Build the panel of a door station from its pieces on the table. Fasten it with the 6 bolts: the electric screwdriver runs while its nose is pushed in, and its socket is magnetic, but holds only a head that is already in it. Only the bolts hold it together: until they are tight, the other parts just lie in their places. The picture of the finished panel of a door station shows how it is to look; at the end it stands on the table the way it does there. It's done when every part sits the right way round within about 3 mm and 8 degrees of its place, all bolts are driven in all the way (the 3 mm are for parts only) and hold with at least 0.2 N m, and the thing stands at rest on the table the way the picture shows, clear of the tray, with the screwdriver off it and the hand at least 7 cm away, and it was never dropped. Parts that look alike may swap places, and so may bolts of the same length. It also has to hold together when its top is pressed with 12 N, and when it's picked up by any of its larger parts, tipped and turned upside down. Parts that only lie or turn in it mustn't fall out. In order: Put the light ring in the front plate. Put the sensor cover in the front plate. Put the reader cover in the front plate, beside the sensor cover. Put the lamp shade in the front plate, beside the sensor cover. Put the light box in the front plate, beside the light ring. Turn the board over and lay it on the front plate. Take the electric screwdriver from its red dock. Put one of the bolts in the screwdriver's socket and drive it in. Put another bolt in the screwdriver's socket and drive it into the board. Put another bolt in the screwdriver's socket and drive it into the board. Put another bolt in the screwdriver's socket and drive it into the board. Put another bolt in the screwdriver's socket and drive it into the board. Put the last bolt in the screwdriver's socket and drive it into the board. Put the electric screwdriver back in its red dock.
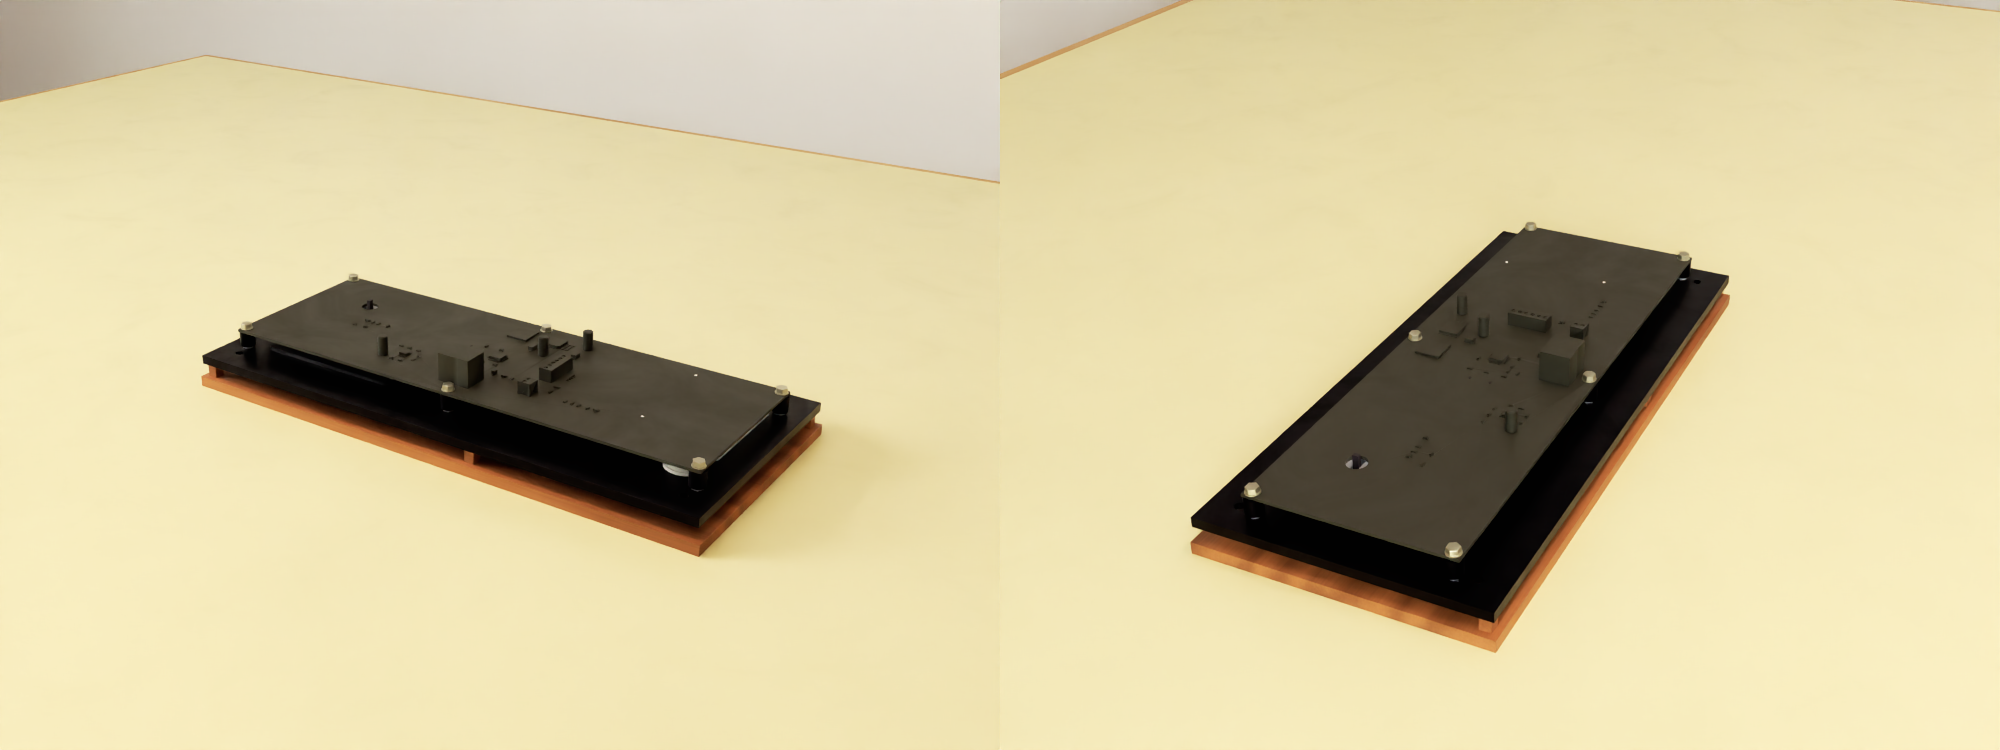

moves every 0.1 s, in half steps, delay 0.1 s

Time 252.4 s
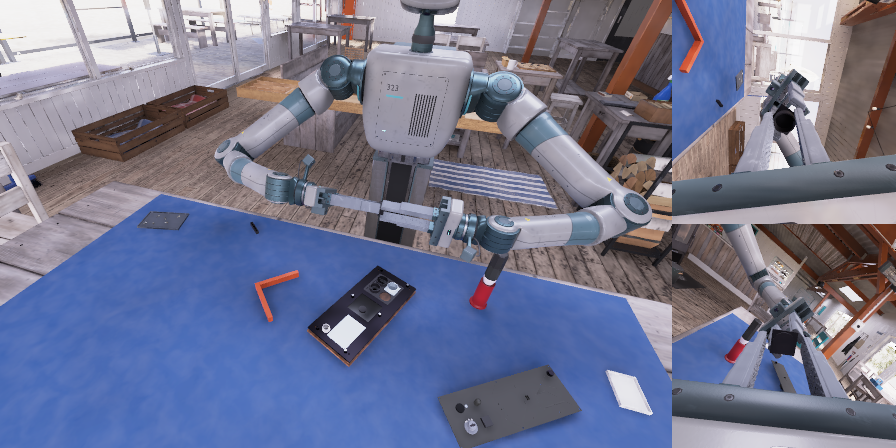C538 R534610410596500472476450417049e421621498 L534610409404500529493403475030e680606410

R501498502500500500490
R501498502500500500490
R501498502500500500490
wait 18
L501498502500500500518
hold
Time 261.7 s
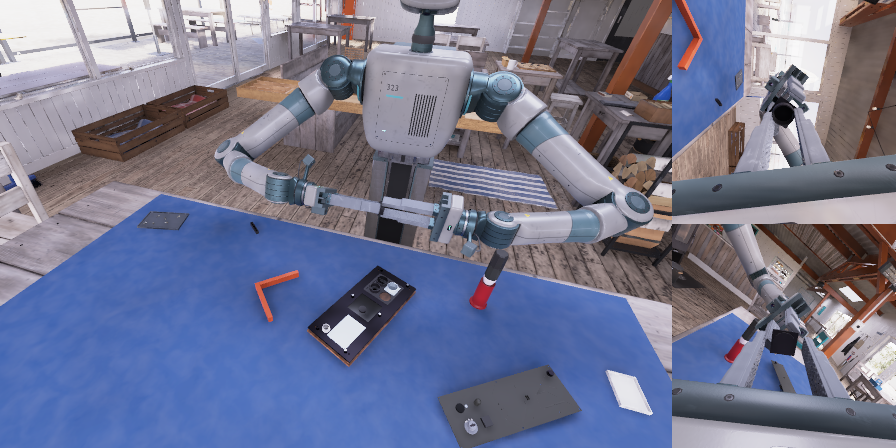C538 R534609410596500472476450417053e421621498 L534609411404500528493403475030e682606411

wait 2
R489498505
R468500512501500502500
R444506523506500505500 L513498500
R426514533513500509500 L532498494e525488513
R415528545524502516500 L550506487489500497500
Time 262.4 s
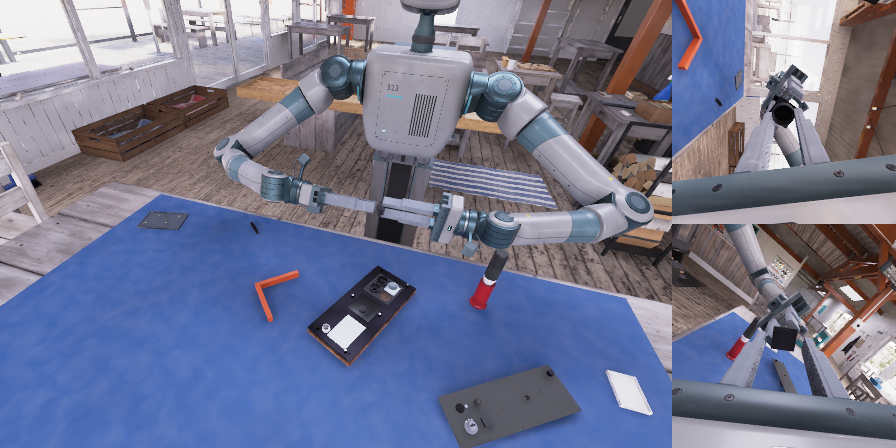C538 R527610412596502472476451416053e417618504 L535609411404500528493403475030e683605412

R411544557535504525500 L557518480471502494500
R407558566545506532481 L547530482451504490500
R405566571550508535500 L525540486436506488500
R403570572553510536500 L507546489426510485500
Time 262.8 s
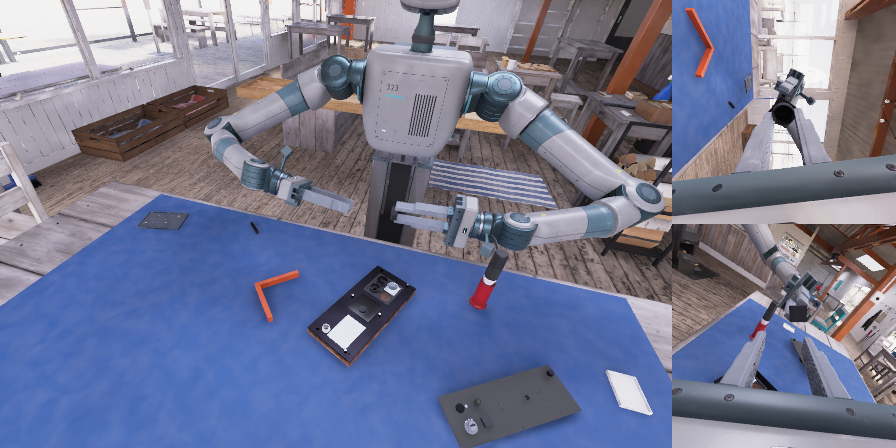C538 R512618422593522472480467408035e407601517 L544612408405509529489401494030e689599413

R403570574552514539500 L498546492422514484500
R401568574550518539500 L498546492422518484500
R401566574548520540500 L498546492422522484500
R401564574546522540500 L500548494424526484500
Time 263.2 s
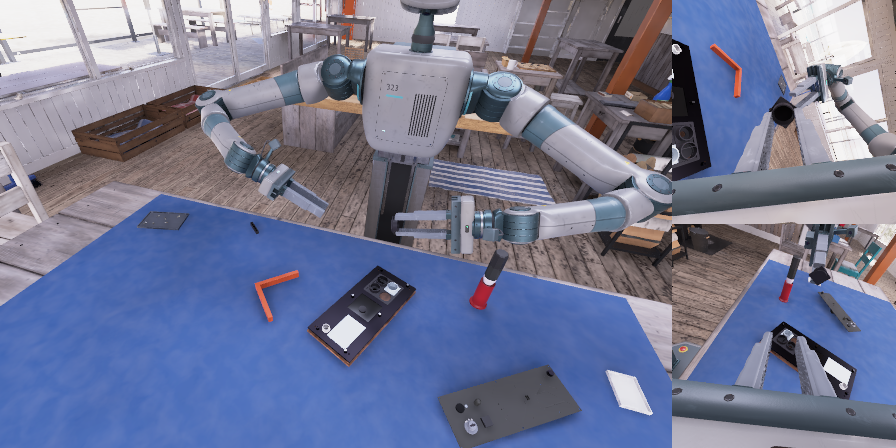C538 R495630434583550475476491403034e402585528 L544621406409530528483410539030e687591408

R401564574546524540500 L500548494423528482500
R399562573544528541500 L500546492427532481500
R397562573542530542500 L500546492430536482500
R398560575540532542500 L500546492431540481500
